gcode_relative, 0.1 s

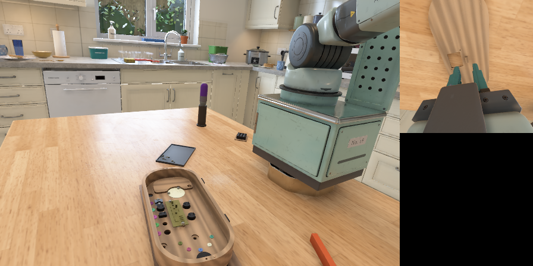R 195 522 80, 0 0 -100, 37 -93 0, 30. Camera 606 414 370, -47 -81 -35, -87 48 7

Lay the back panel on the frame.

G91 G1 X0.7 Y-0.7 Z-3.0
